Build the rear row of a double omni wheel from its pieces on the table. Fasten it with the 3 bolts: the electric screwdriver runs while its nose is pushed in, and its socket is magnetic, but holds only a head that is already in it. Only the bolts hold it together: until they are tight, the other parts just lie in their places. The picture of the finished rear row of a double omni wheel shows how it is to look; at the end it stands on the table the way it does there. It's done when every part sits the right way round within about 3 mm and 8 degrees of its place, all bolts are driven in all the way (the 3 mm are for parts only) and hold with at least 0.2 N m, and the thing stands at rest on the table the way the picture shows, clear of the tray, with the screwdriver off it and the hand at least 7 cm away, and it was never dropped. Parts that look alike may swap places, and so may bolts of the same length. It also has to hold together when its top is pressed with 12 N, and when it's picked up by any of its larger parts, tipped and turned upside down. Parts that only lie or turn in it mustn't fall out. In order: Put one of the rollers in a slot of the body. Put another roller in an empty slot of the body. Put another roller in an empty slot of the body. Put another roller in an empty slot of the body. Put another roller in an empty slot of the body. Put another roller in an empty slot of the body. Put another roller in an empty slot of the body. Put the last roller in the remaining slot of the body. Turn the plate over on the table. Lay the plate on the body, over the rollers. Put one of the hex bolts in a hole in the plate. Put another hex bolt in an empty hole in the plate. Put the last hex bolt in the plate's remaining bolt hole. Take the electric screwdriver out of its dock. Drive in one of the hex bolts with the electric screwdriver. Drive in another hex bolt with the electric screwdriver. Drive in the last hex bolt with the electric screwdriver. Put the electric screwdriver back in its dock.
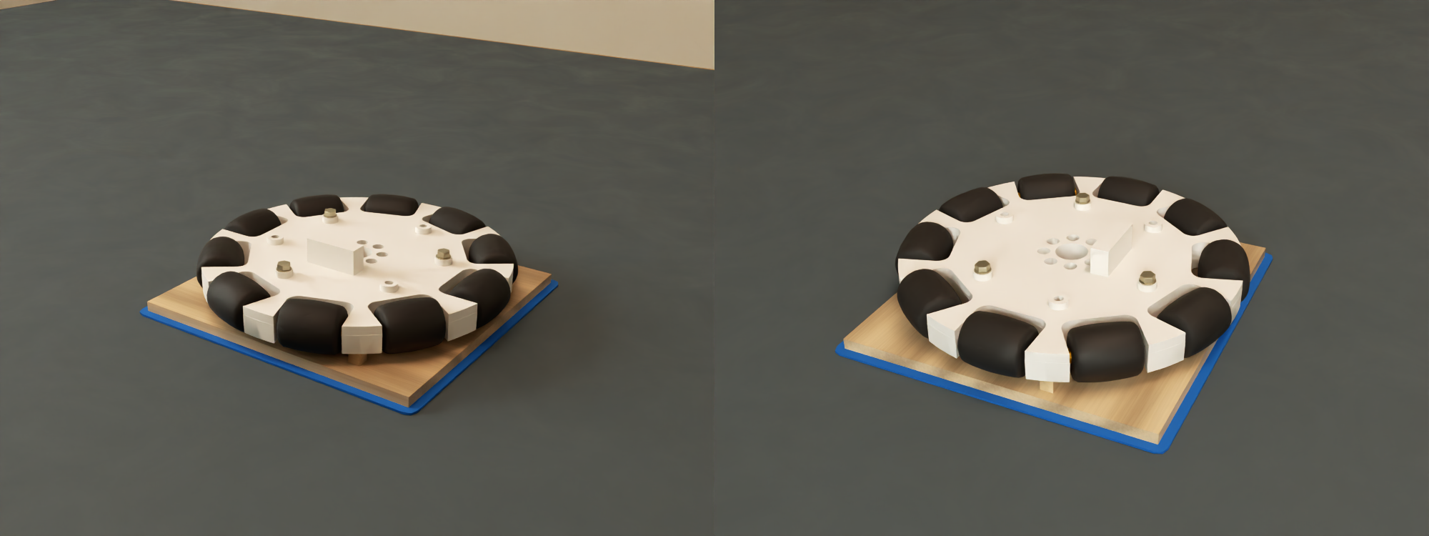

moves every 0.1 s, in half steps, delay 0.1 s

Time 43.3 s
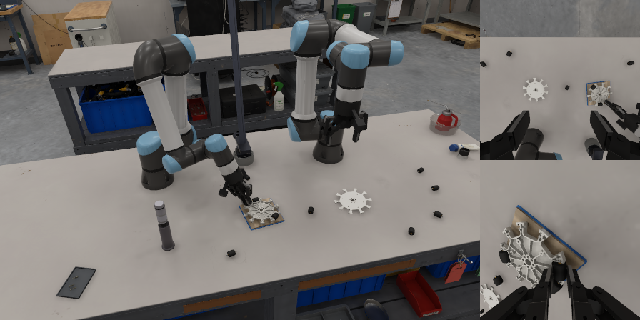C534 R506725518538591486428539557020 L584642490500600500402500481085

R503506499484500511514
R503504499488500509508
hold
hold
hold
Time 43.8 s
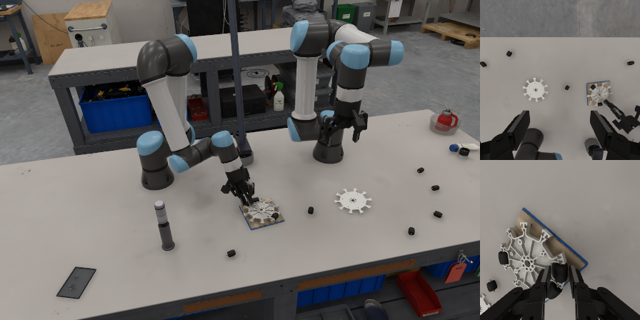C534 R506726518531592477425539554028 L584642490500600500402500481085

hold
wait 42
R497496501
R495482501
R490468494502502501508
R483462466507510504500
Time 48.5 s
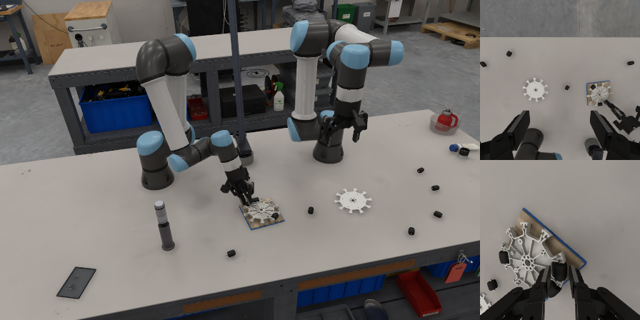C534 R506725518531592477425539554028 L584642490500600500402500481085

R477466434514518508500
R472470411517522510500
R471476398517526510500
R476484397517526510500
R482488395516526512500
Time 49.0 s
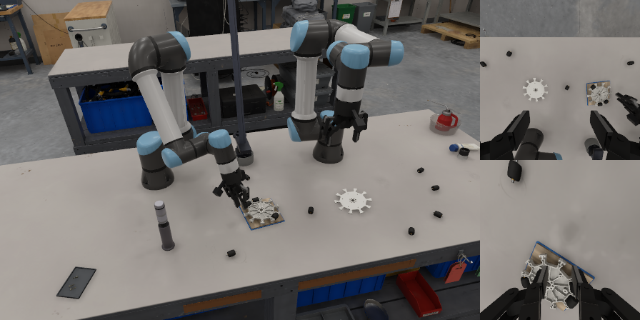C534 R499716500523596483433528569036 L584642490500600500402500481085

R483490396515526514500
R481494397515526514500
R478498398512526514500
R479500403511524513500
R483502417509522512500
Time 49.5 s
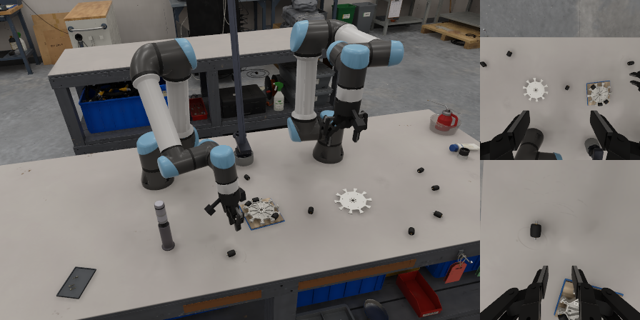C534 R494714471508600495450509586036 L584642490500600500402500481085

R487506433505518510500
R491510457503510507500
R495512478502506504500
R498508492
R499502497
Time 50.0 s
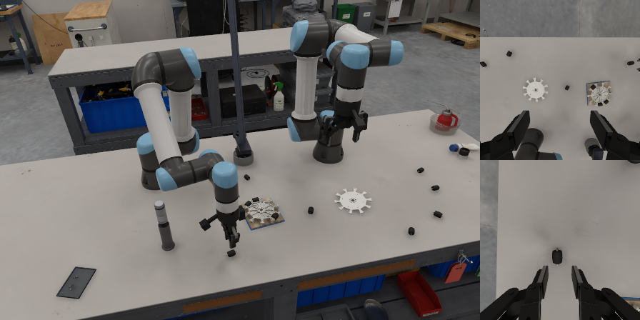C534 R490716456500600501462499593036 L584642490500600500402500481085

hold
hold
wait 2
R500504500
R503518499500498500500
R504532500500496500500
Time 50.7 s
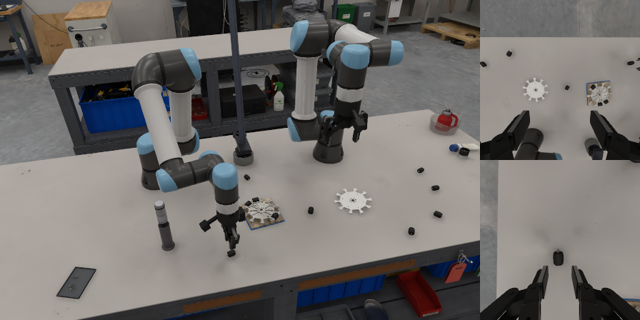C534 R490717456500600500462500593036 L584642490500600500402500481085

R504542500
R504544498
R499534497
R499520497
R500508496
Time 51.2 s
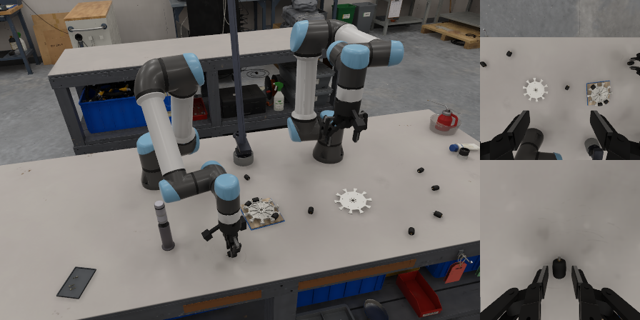C534 R491727455500600500461500592036 L584642490500600500402500481085

hold
hold
R500500500500500500464
hold
hold
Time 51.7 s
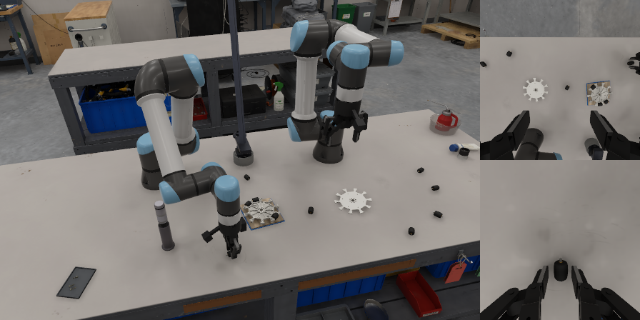C534 R491728455500600500461500592025 L584642490500600500402500481085

hold
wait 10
R499492502
R501480503
R506468509502504497500
R516460524508514495500
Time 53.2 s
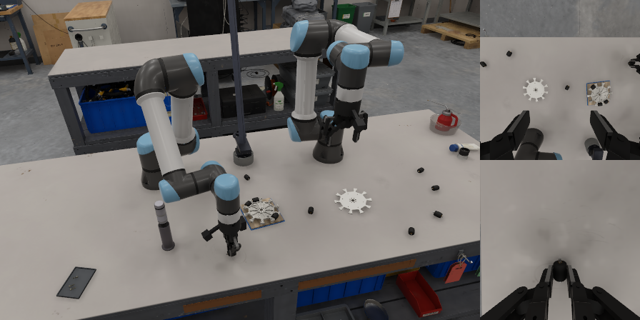C534 R491726455500600500461500592020 L584642490500600500402500481085

R524458538511522493500
R532468547514526492500
R536480552519528493500
R535486554519528493500
R535488554519528493500
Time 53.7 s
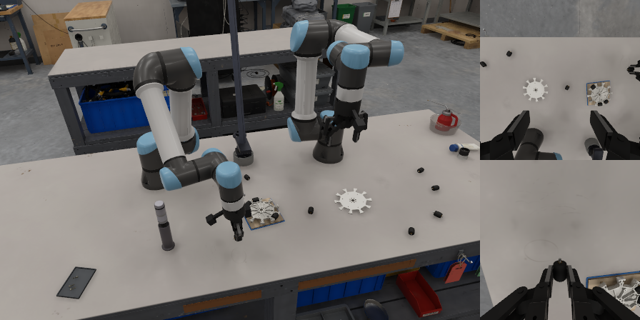C534 R498717465507599509480492598020 L584642490500600500402500481085

R536492552519528493500
R535496554520528494500
R533500553519526495500
R533504550521526496500
R534506549521526496500
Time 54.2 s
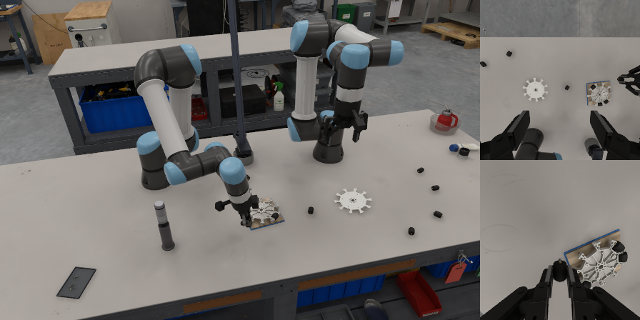C534 R507715479516596523504476597020 L584642490500600500402500481085

R530512544518524497500
R523520535515518498500
R517526526513514498500
R511524513
R504518505
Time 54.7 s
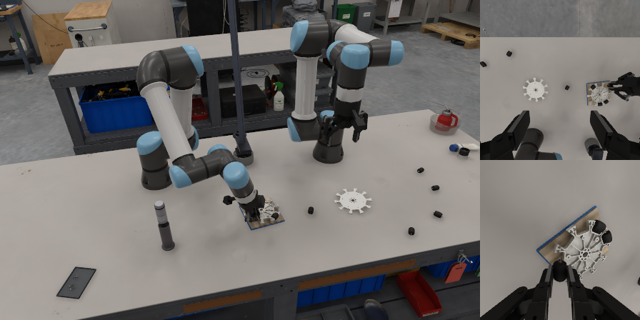C534 R514719490523591533522462590020 L584642490500600500402500481085

hold
hold
R500500500
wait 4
R500502500
R499508502
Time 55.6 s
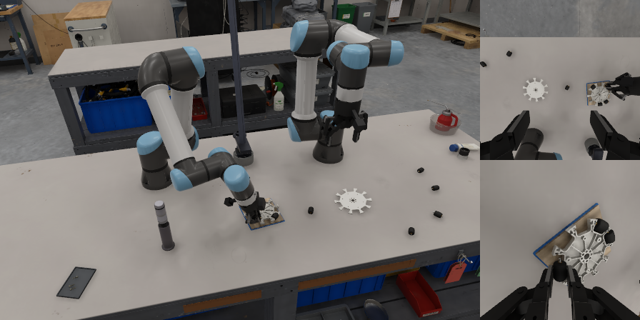C534 R515721491524591533523461589020 L584642490500600500402500481085

R499514502501500503500
R499514502
R500512500
R500510500
R499508502
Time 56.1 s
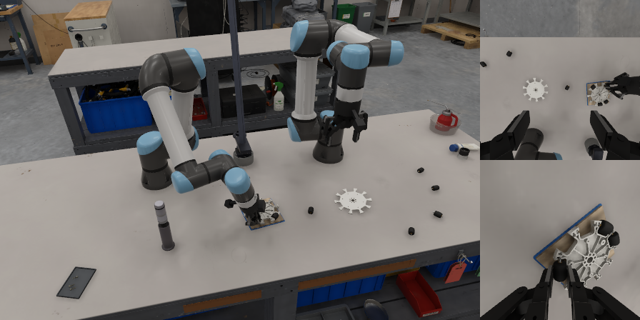C534 R515724491523591534523461589020 L584642490500600500402500481085

R499508502
R499504502501500503500
R499504502503500507500
R500504500504500512500
R500506500506500518500
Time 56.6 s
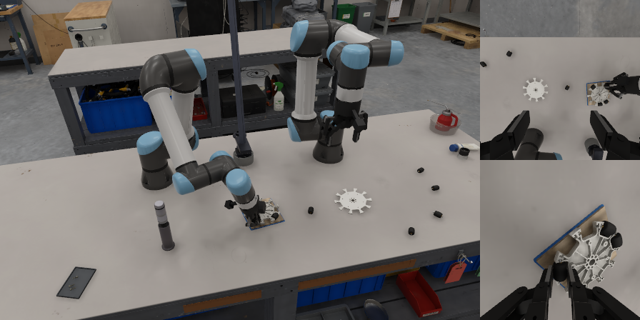C534 R515725491521592534524461589020 L584642490500600500402500481085

R500506500506500518515
R500504500503500511508
hold
R500500500
L500500500
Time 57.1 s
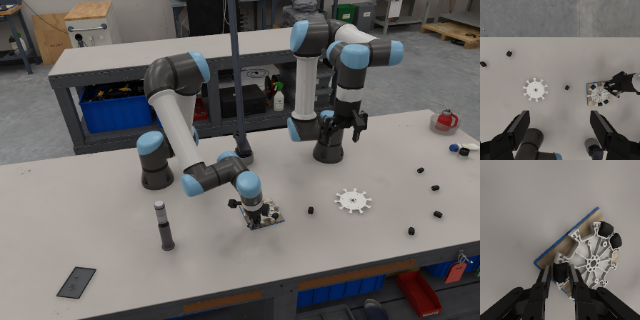C534 R515726491510592538528461588028 L584642490500600500402500481085

hold
hold
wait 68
L500500500500500500460
R499490497 L509506501500498500460
R498474492 L523516500500496500460
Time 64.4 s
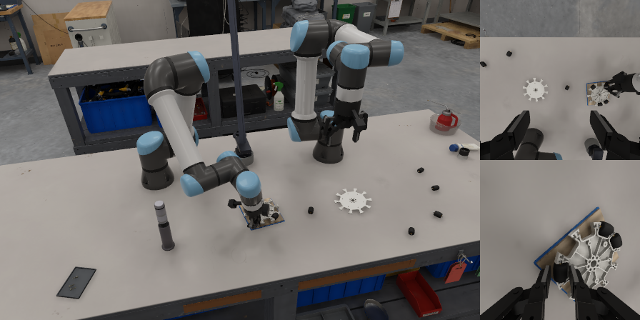C534 R515726491510592538528461588028 L584642490500600500402500481076

R484466476498496499500 L545528499500494500475
R464466459497490498485 L564540502500492500500
R443470444494486494500 L580550507500490500500
R426478434492482493500 L589556507498488499500
R417486433493480496500 L592562507498488499500
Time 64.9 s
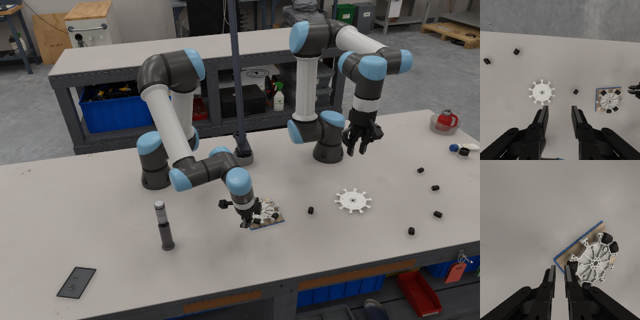C534 R505718481511593535520463591013 L600652491499600500404499473036

R415490432492480498500 L589562507501488498500
R417494433490480497500 L591560508501486498500
R417502436491480495500 L592558507498486499500
R419502437490478497500 L593560505498488499500
R419500437490478497500 L596562507499488497500
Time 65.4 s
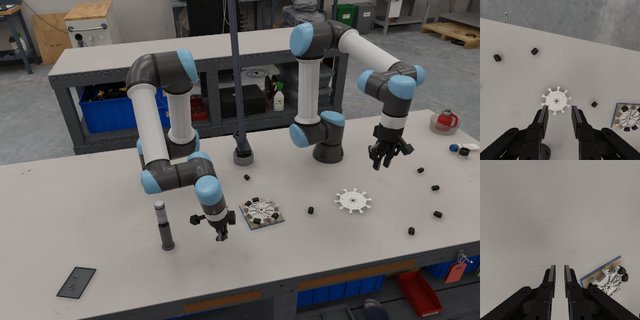C534 R482716463509595530501470595013 L625668492499600500408499462036

R421496438492478498500 L593560505499488497500
R418496439492478498500 L590558503499488497500
R415496444492478498500 L591560501501486498500
R412498449491478499500 L590558503501486498500
R408498451489478498500 L590558503499488497500
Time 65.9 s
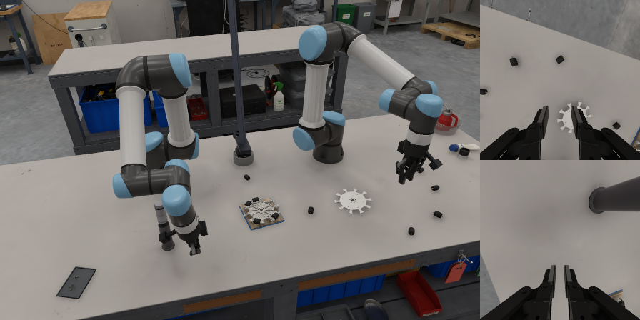C534 R460715447507597524480478595013 L650685493499600500413499451036

R404500454489478498500 L590558503499488497500
R403500455491478499500 L590562503498488499500
R402500457491478499500 L588566505498488499500
R402500461492478498500 L587566504501488498500
R401502466493478500500 L586566501501488498500
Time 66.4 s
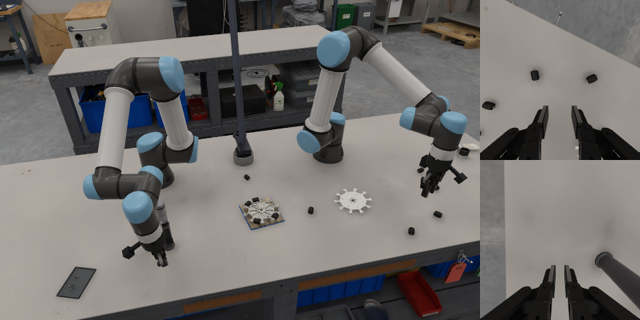C534 R433715435506598517460487591013 L674701494499600500419499442036

R399502469493478500500 L576562502499488497500
R394496473491478499500 L564554506499490497500
R394496478491478499500 L545540506
R395498481492478502500 L526528504498498499500
R394500482493478500500 L509516501498498499500
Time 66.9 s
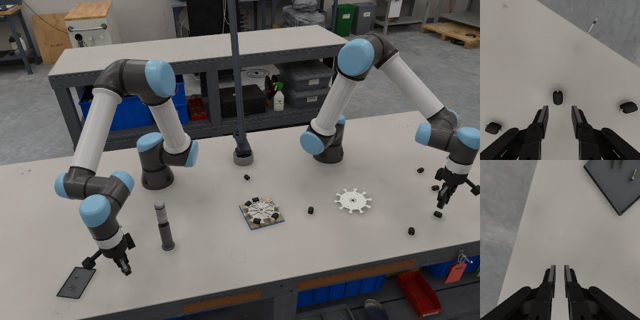C534 R405715428504599511442494581013 L691715495499600500424500435036

R397496482493478500500
R397494484492478502500 L500500500
R400494491493480503500
R399498490493480503500 L500500500
R402502485493480503500
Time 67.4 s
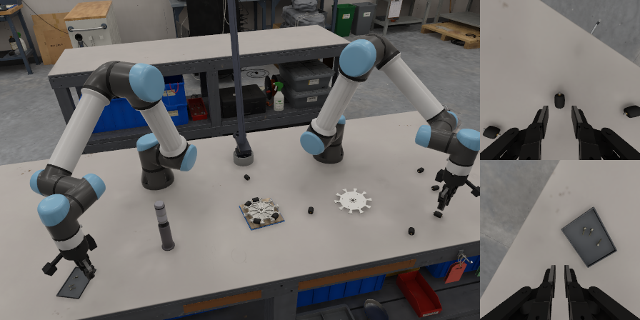C534 R377714424502600505426498568013 L692717495500600500424499435036

R414506483495482501500
R425508485495484501500
R450512490496488502500
R472516497
R488512497497498501500
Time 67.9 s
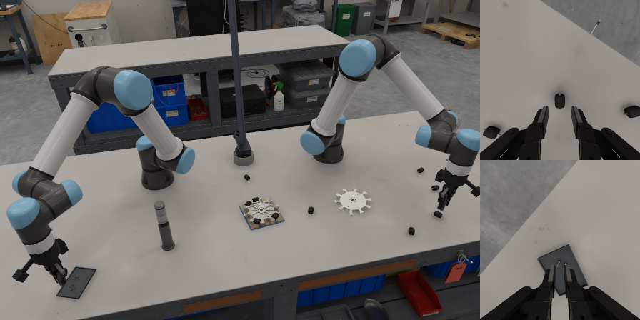C534 R357716421501600501417500556013 L692717495500600500424500435036

hold
R500502500
hold
hold
hold
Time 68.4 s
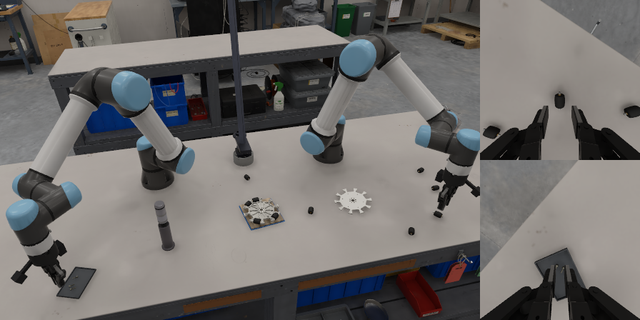C534 R356717421500600500417501556013 L692717495500600500424500435036

hold
L500504500
L497518501500498500500
L496534502
L496544502500498500500
L496546502
L499532502
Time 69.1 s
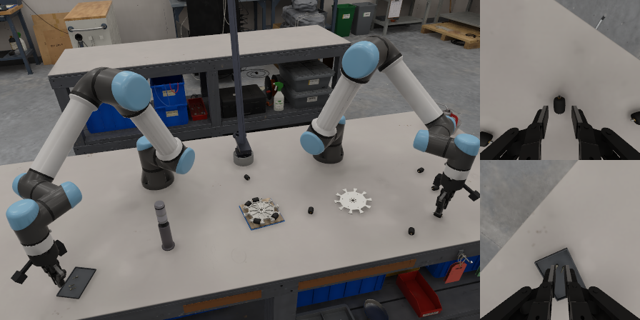C534 R356717421500600500417501556013 L691723496499600500425500434036

L501518503
hold
hold
L500500500
L500500500500500500464
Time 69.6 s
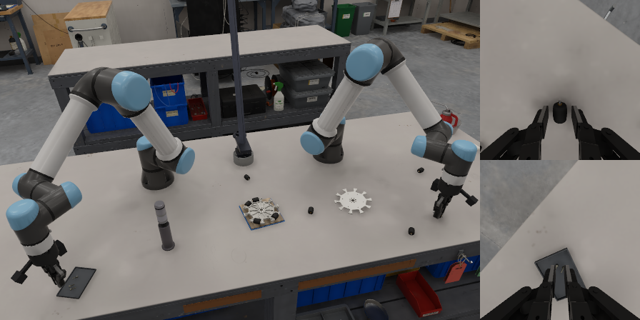C534 R356717421500600500417501556013 L691728496500600500425500433036

hold
hold
hold
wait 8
L497494501
L495480501
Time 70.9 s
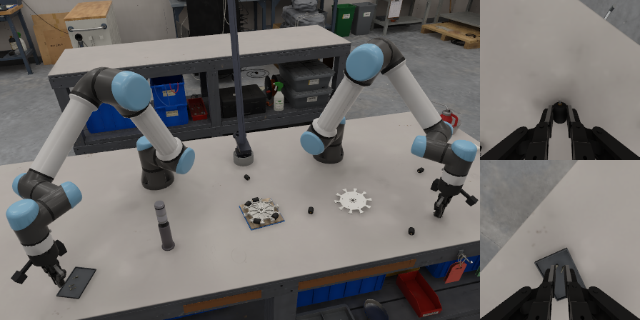C534 R356717421500600500417501556013 L691728496500600500425500433020

L479466504
L451460508500500504500
L424462510499502506500
L405470515498502508500
L398478518498500508500
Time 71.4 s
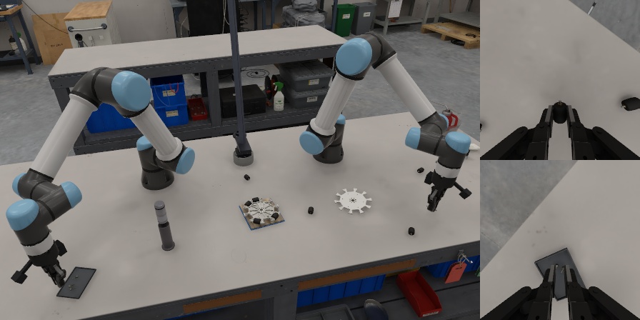C534 R356717421501600500417501556013 L681720498498600499425497434020

L395482516498500508500
L394488513498502511500
L392492512498502511500
L391494511498502511500
L392498509497502510500
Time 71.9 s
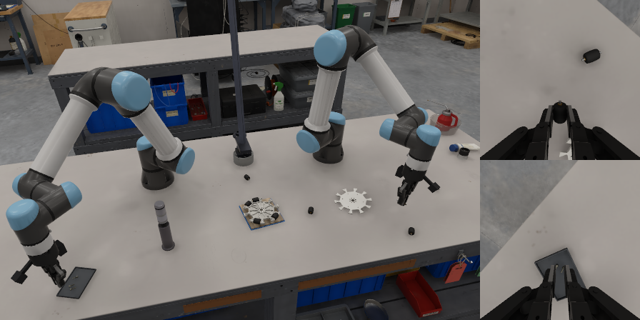C534 R356717421500600500417501556013 L652716502491599497425491435020

L393500510497502510500
L394500513497502510500
L393500515497500510500
L395500516498500511500
L396500514498502511500
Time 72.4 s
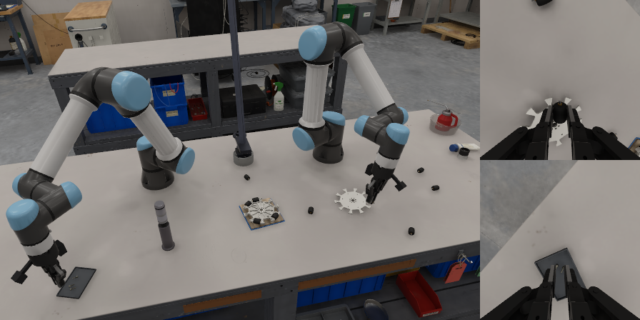C534 R356717421500600500417501556013 L623715505483598494425483436020

L394500513497502510500
L394500513497502510500
L392500512497502510500
L392500509497502510500
L388500511497500510500
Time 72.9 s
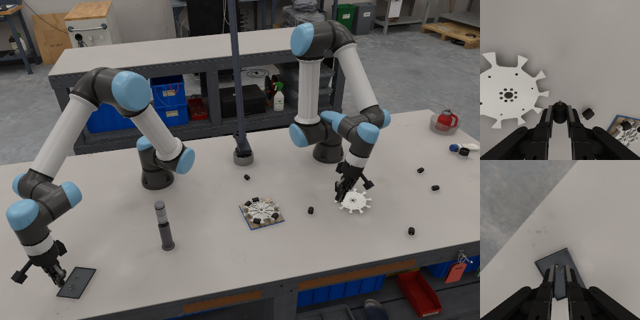C534 R356717421500600500417501556013 L594716509476597492426476438020

L389498513497500510500
L391496514497502510500
L391496514497502510500
L393498515495502511500
L393502515495502511500
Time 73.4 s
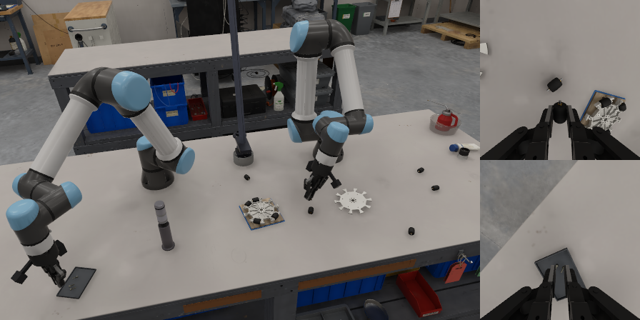C534 R356717421500600500417501556013 L568715513470595491427471439020

L396508517497502510500
L403512514497500510500
L419518510497500510500
L441522504
L467522501
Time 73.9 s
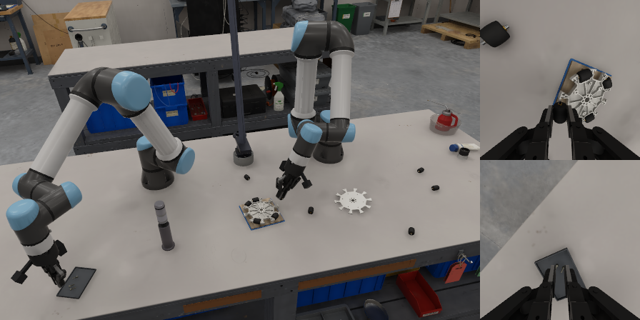C534 R356717421500600500417501556013 L538718517463592488429463440020

L487518499
L498510499
L500504500499500502500
hold
hold
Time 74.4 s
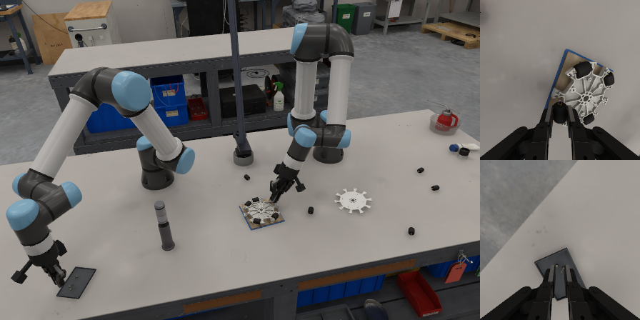C534 R356717421500600500417501556013 L534721518461591488429462441020

hold
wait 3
L500504500
L498512499498500499500
L498516499
L497516501
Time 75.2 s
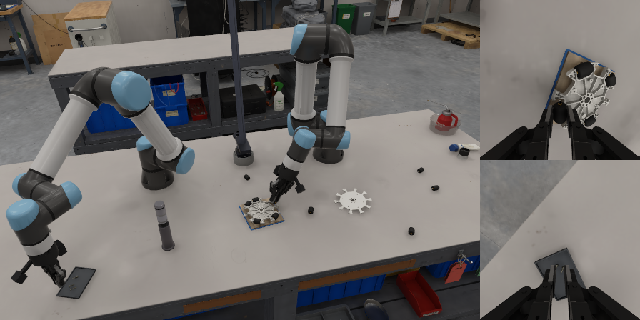C534 R356717421500600500417501556013 L534723517461591487429461441020

L499512502
L498508499
L501506498
L502506497
L502506497497500498500
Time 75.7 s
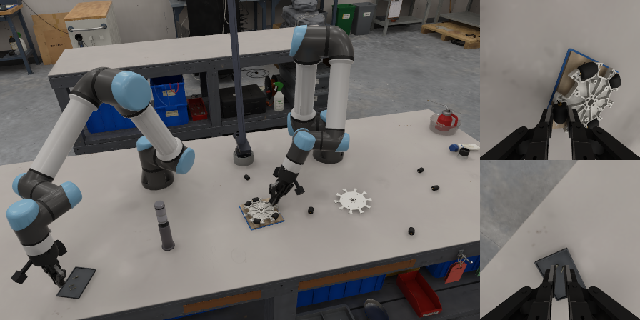C534 R356717421500600500417501556013 L534725518461591487429461441020

L502506497492498493500
L501506498487498490500
L500506500482500487514
L500506500486500489508
hold
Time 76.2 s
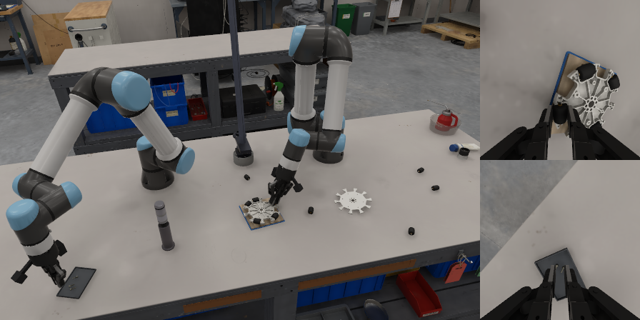C534 R356717421500600500417501556013 L534726518468592477427461445033

L500502500
hold
hold
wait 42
L502498501
L505486503
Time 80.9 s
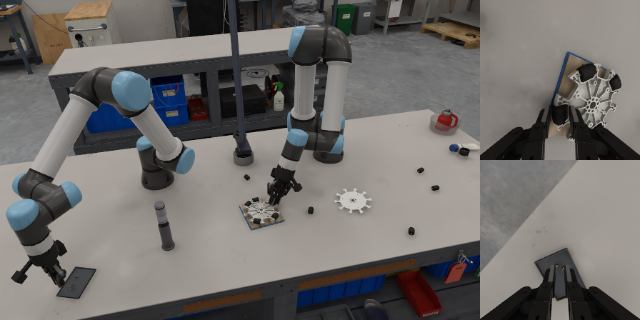C534 R356717421500600500417501556013 L534727517469592476426461445028

L514474504499502497500
L540466496499508495500
L565466486500514493508
L583474478501518491500
L594484473500520488500
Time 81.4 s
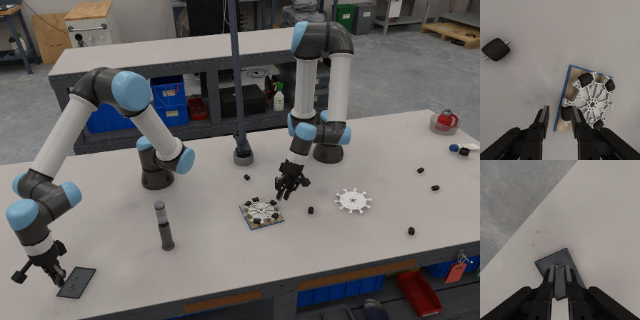C534 R356717421501600500417501556013 L544719516470593477421463451037

L600488470499522486500
L602490466500522484500
L602492463502524485500
L601496465501524487500
L601498465501524487500
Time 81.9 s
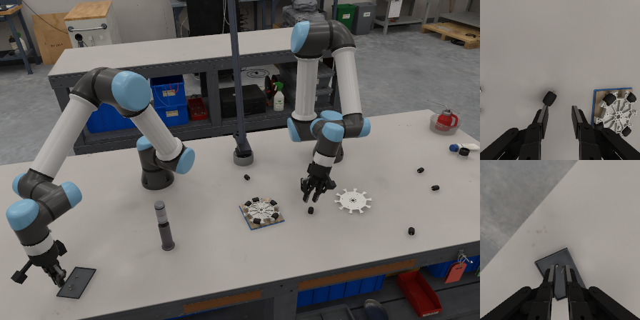C534 R356717421500600500417501556013 L571716507476596483409472470036

L600498467501524487500
L600498467501524487500
L600498467501522487500
L601496465503522488500
L599494464503524488500
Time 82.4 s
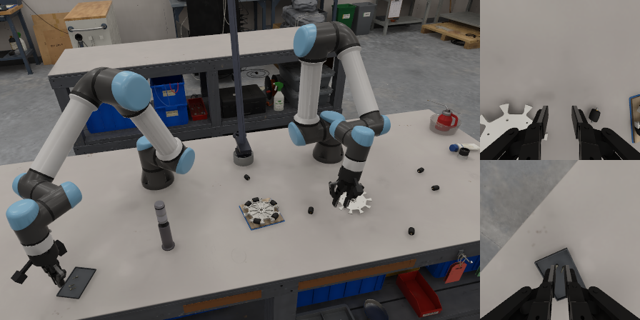C534 R356717421500600500417501556013 L598715498483598487402482491036

L600496462503524488500
L597498463503524488500
L597498463503524488500
L596496465505524489500
L596498465505524489500
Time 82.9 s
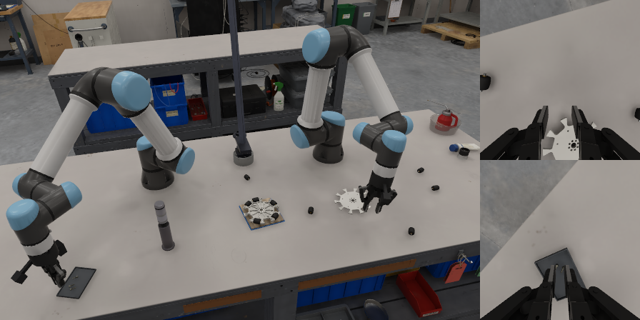C534 R356717421500600500417501556013 L622714489490599492401490511036

L593500463503524490500
L591500462503524490500
L589500465503522490500
L581502470504520493500
L564506476503516495500
